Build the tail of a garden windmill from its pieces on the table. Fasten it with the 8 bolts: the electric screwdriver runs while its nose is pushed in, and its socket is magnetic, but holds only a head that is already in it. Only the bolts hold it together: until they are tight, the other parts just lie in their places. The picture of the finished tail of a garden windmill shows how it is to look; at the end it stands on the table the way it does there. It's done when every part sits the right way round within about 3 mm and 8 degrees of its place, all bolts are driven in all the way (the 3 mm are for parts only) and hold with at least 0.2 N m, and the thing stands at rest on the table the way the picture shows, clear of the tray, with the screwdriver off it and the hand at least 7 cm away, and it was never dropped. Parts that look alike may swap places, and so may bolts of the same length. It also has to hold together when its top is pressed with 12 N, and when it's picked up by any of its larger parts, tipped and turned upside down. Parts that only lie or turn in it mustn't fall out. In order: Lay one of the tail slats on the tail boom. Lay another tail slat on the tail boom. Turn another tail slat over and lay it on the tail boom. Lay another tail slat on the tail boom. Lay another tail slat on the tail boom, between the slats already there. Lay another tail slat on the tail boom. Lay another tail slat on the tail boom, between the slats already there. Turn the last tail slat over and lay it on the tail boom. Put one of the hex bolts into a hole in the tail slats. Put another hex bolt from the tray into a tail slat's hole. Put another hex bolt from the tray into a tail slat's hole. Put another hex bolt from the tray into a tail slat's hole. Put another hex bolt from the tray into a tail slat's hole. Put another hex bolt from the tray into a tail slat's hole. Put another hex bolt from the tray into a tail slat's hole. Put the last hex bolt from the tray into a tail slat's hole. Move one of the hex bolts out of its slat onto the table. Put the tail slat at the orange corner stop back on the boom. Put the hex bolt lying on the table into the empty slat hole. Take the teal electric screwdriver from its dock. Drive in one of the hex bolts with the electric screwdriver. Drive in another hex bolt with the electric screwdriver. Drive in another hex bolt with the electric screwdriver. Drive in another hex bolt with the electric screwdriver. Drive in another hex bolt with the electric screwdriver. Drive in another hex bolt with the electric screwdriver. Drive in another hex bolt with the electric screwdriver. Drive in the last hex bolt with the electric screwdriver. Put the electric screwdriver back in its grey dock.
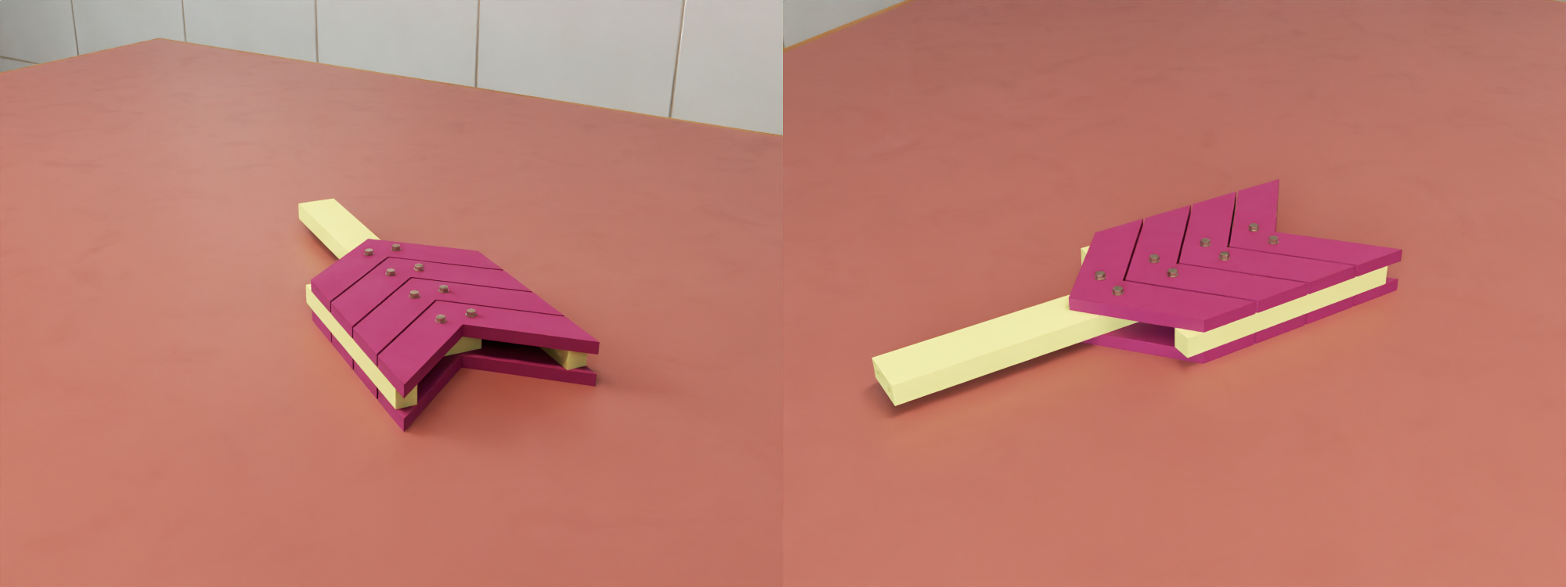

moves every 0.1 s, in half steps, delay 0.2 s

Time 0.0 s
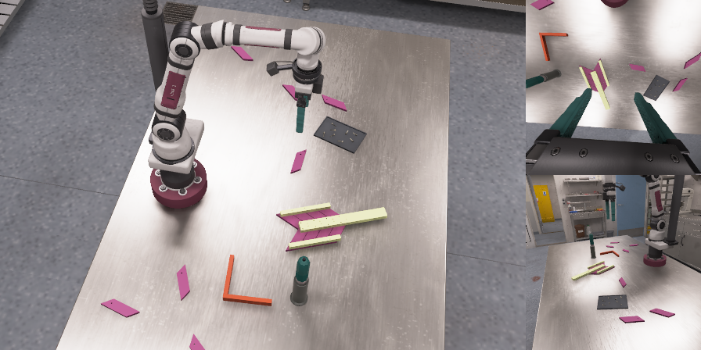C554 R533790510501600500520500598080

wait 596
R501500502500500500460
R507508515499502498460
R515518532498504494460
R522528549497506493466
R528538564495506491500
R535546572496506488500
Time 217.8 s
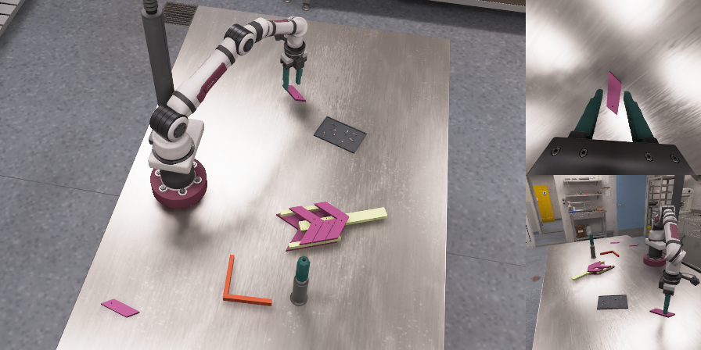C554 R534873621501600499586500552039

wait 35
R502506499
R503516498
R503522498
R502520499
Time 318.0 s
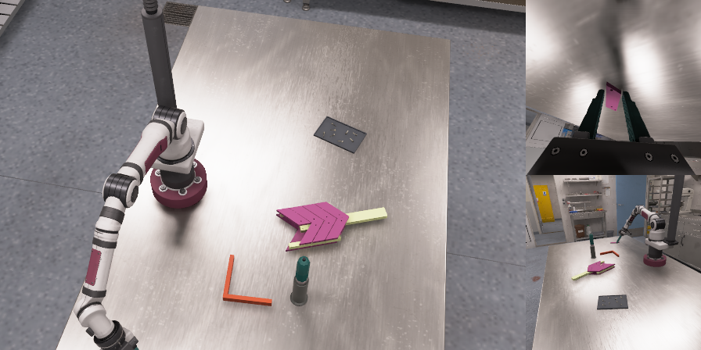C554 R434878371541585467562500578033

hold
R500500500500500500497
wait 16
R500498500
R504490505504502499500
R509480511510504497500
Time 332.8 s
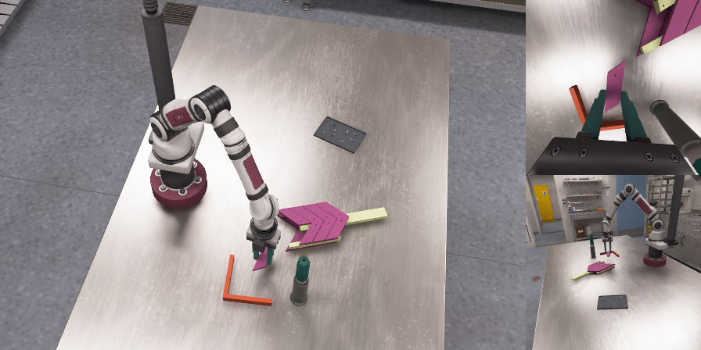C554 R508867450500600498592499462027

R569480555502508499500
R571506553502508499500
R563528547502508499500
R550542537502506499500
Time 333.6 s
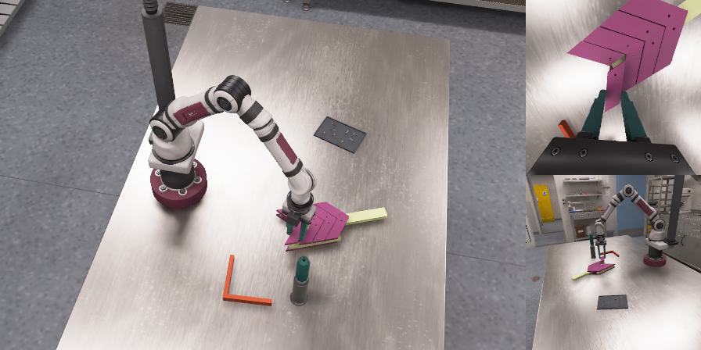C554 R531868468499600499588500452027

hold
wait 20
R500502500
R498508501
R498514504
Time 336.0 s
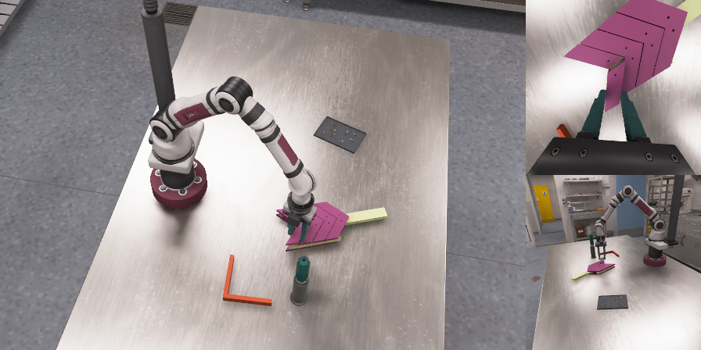C554 R531868468500600499587499452027

R500514503
R501510502
R503506500
R501504502
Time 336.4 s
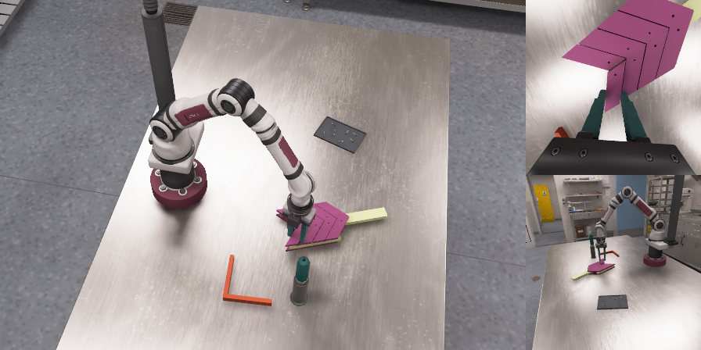C554 R531871469500600499588499452027

R501502502
R501500502
hold
R500500500500500500514
R500500500500500500507
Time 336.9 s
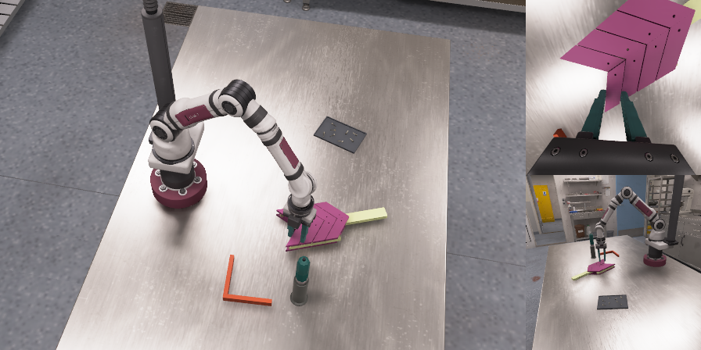C554 R532872469500600499587499452027

hold
hold
hold
hold
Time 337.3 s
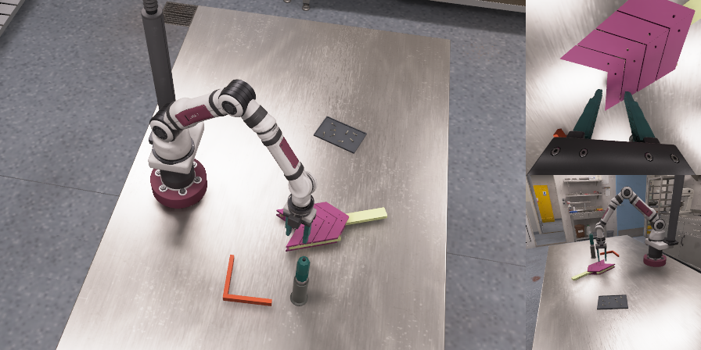C554 R532872469500600499587499452041

R500500500500500500504
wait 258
R501498502
R501492504500498500500
R503484513500492500474
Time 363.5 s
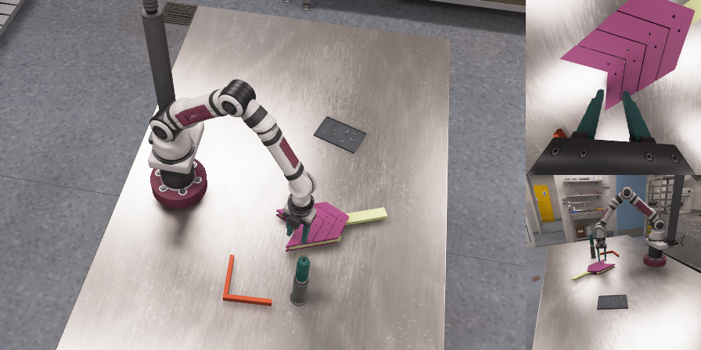C554 R532872469500600499587499452035

R508480532500484500500
R515480554499474498500
R523484577498464497500
R528488593498460497500
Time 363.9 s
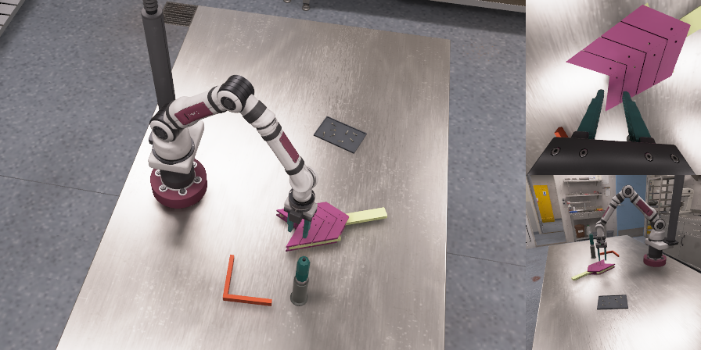C554 R533869473500600499590499457027

R529494600499458498500
R526496602499458498500
R520498602500460497500
R520498602500462497500
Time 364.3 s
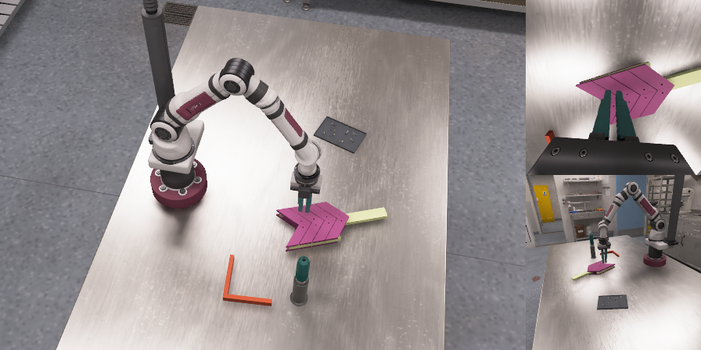C554 R538866491503600496599497484008

R527498601499464498500
R531500603499464498500
R528504606502464499500
R524508607502464499500
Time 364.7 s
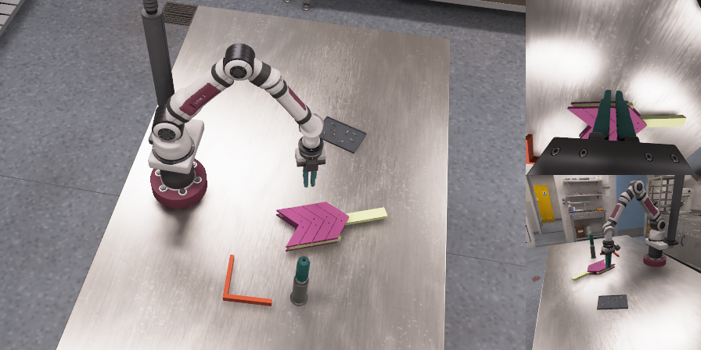C554 R543866513505600495599496513008

R524508607499464498500
R525508605498464497500
R526510600499462498500
R526512600499462498500
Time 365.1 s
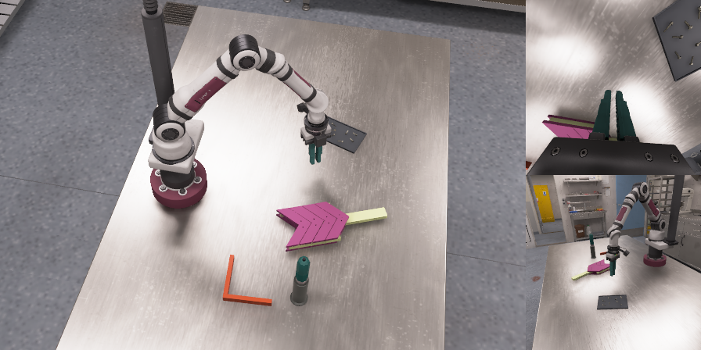C554 R550867539507600494591496542008

R527514601498460497500
R530516602496458498500
R530518599496458498500
R527518588497460500500
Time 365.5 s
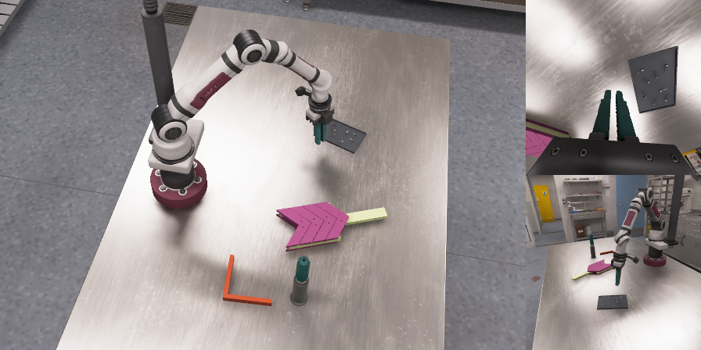C554 R555869558510599493577497563008

R521514568499466498500
R515510544499476498500
R509506521
R505502506502496499500
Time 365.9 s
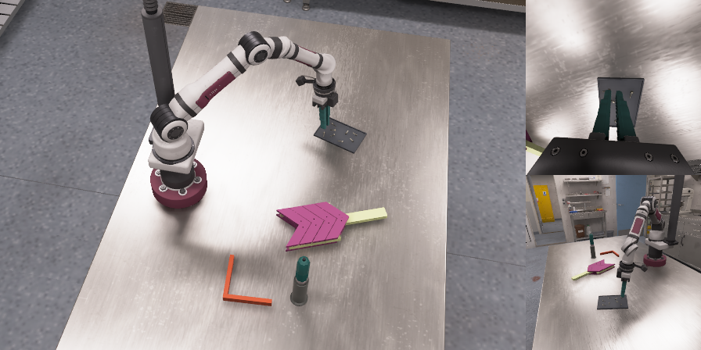C554 R560872576511599492556500583008

hold
R500500500
hold
hold
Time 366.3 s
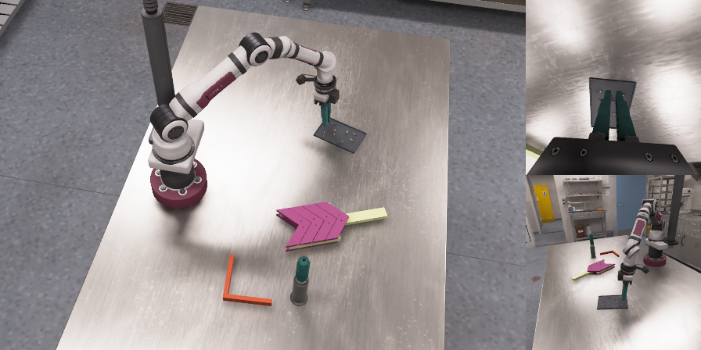C554 R561873579512599493552500586008

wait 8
R499508498
R498516494500502500500
R498518494
R499516498
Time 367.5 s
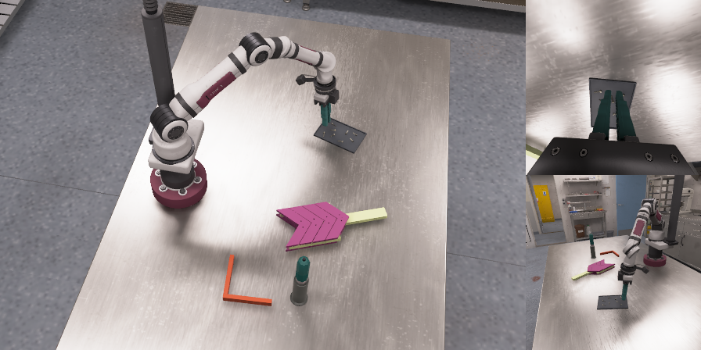C554 R561874579512599493552500586008

R500512500
R500508500
R500504500
hold
